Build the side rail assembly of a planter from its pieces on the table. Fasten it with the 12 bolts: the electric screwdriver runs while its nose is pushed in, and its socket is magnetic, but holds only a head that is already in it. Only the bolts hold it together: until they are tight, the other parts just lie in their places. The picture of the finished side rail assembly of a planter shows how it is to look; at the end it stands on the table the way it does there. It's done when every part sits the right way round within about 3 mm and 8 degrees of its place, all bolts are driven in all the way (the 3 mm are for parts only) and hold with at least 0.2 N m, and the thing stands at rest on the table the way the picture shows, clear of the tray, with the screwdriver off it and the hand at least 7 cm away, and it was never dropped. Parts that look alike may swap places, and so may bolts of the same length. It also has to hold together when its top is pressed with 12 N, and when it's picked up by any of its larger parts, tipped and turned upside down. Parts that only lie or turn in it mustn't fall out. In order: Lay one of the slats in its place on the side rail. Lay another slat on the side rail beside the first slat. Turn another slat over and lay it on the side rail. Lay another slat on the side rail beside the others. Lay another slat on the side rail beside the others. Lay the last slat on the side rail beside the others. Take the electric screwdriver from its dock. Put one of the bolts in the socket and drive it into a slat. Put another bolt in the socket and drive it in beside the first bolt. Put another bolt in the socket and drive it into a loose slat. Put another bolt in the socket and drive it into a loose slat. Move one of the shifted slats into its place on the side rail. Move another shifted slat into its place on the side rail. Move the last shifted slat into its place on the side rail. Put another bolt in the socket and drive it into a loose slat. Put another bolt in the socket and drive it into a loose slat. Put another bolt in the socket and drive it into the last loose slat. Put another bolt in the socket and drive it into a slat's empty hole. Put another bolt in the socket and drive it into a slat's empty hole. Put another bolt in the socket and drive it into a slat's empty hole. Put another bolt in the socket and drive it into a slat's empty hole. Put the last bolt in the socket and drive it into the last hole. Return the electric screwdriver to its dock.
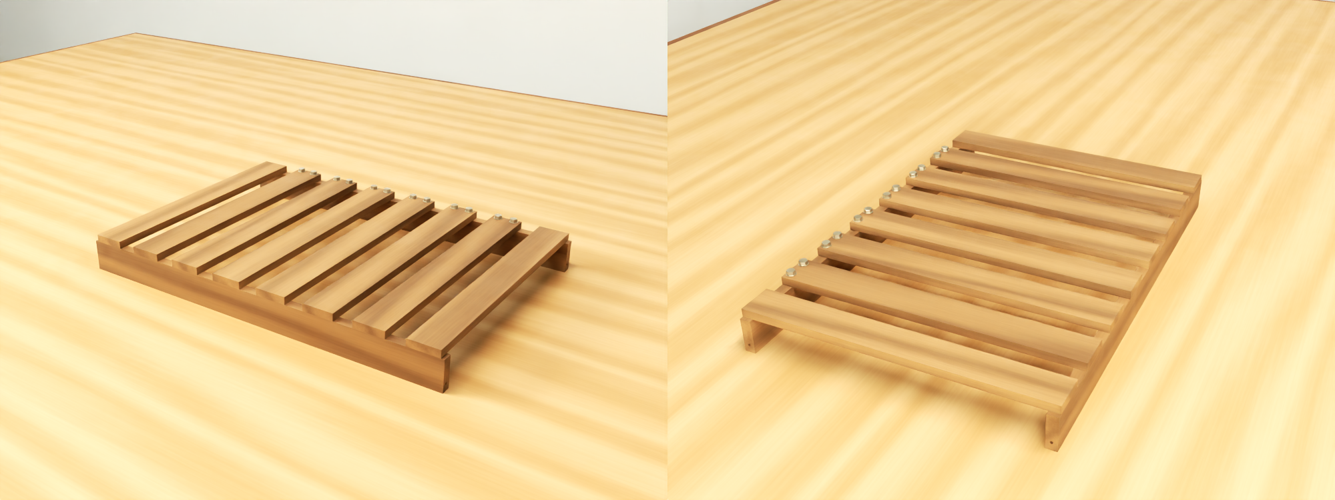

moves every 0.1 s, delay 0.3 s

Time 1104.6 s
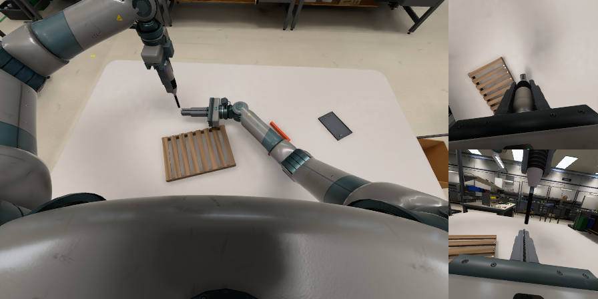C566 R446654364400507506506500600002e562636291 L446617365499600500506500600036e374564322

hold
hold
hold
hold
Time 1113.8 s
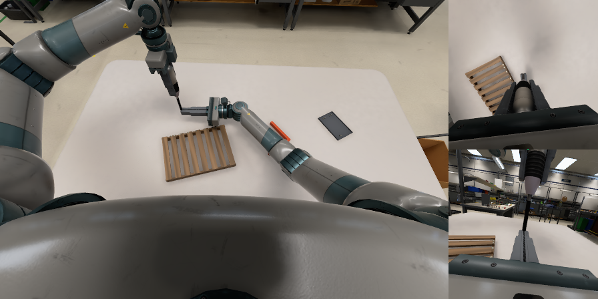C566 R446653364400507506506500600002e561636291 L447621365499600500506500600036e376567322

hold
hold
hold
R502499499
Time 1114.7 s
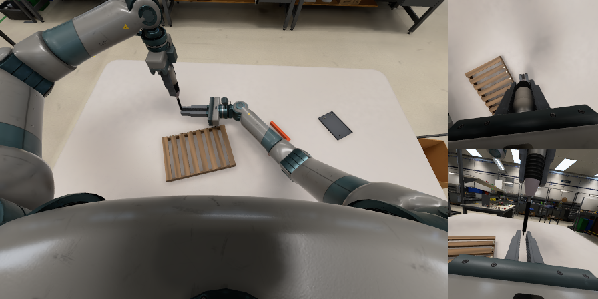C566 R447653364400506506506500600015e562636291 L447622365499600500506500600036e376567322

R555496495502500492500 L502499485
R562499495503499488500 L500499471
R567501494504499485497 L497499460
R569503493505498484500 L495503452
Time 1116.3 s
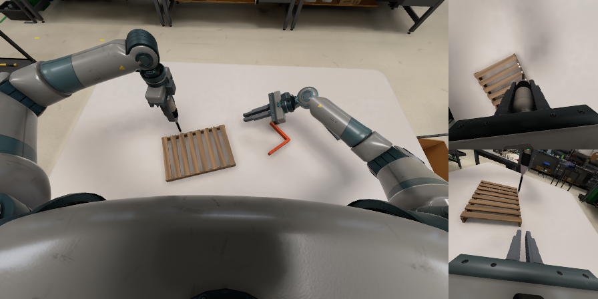C566 R522658357418557506497485599012e622614283 L445634344499600500506500600036e367575313

R573507492503496482497
R572507491503495483500
R572505492503495483500
R572504491502495483500
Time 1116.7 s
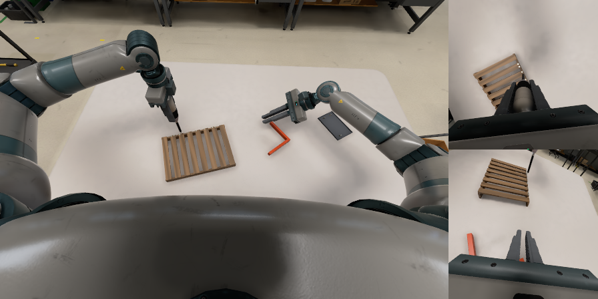C566 R547660355431572505489483598011e634602278 L445635344499600500506500600036e367576313

R572504490502496482500
R572505489501495482500
R572505490501495482500
R572505491501495483500
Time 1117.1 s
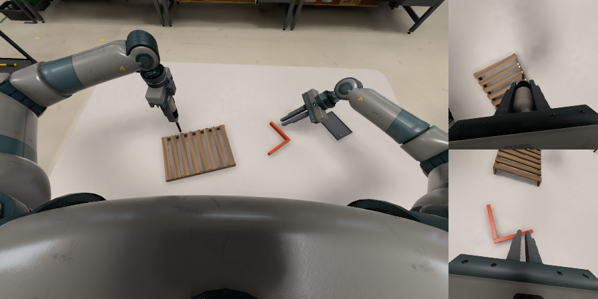C566 R570662353445584504480483597011e642593274 L445635344499600500506500600036e367576313

R572504492501495483500
R572504492501495483500
R572503493501495482500
R573502492501495482500
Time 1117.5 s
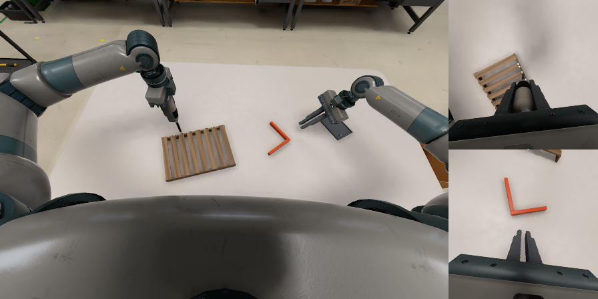C566 R593664350462592502473486595011e647586270 L445635344499600500506500600036e367576313

R573502491501495482500
R573501492500495483500
R572501492500495483500
R565505493499495485500
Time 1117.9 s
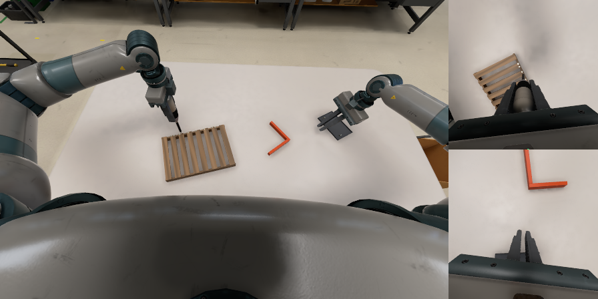C566 R613665348477597502466490594011e650582267 L445635344499600500506500600036e367576313

R555511494500495486500
R537513496500497490500
R520512498
R507507499
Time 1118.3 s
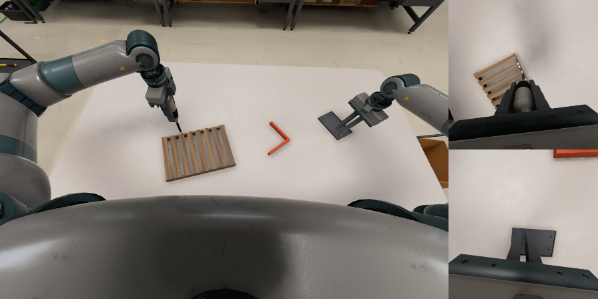C566 R637667346495600500459498591011e652578264 L445635345499600500506500600036e366576313

hold
hold
hold
R499499499
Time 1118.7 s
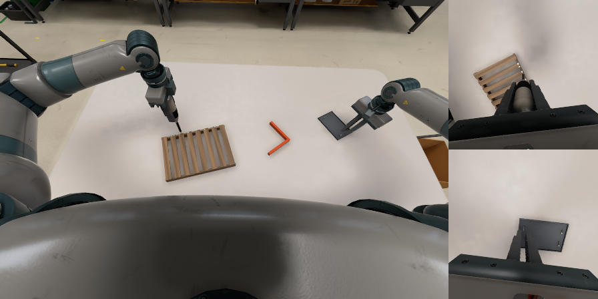C566 R643670345500600501458500591011e652579264 L445635345499600500506500600036e366576313

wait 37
L501499499
L502501499
L502503499
L502503498
L501503498
L500502499
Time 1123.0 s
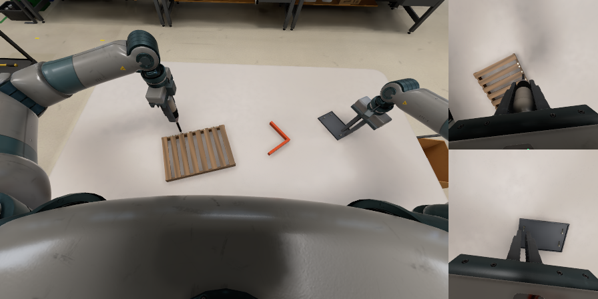C566 R643671345501600501458500591011e652579264 L445635345499600500506500600036e367576313

L500502499
L499502499
L499502499
L499502499
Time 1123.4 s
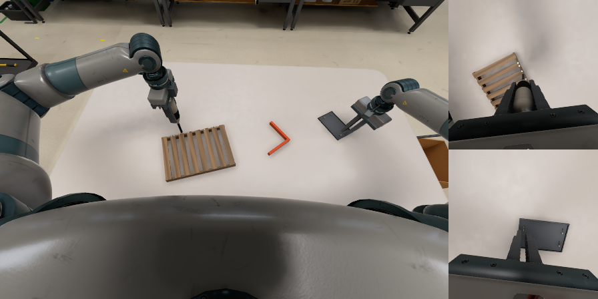C566 R643671345501600501458500591011e652579264 L446636344499600500506500600036e367577313

hold
hold
hold
hold
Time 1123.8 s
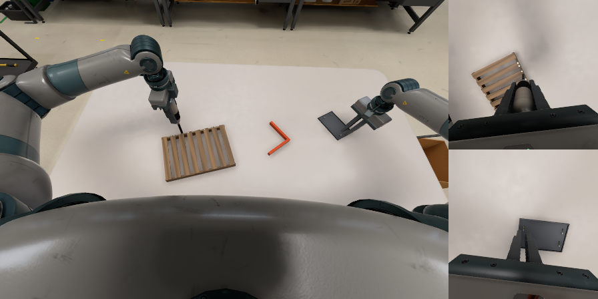C566 R643671345501600501458500591011e652579264 L446638344499600500506500600036e367577313

hold
hold
Le501506499
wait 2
L499500499
L499502499
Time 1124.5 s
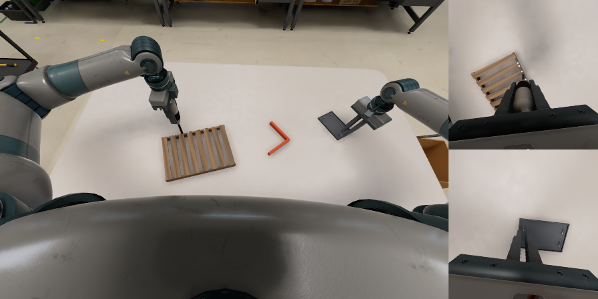C566 R643671345501600501458500591011e652579264 L446638344499600500506500600036e368579313

L499504499
L499504499
L499504499
L499505499
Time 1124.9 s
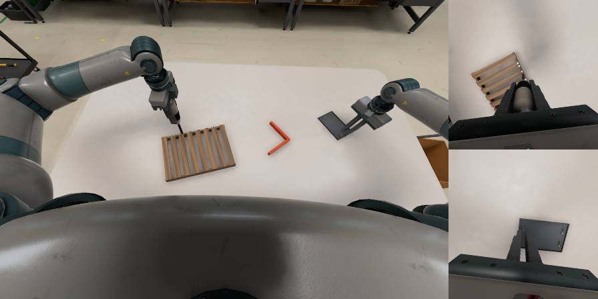C566 R643670345501600501458500591011e652579264 L446639344499600500506500600036e368579313

L499504499
L499502499
hold
L499502498
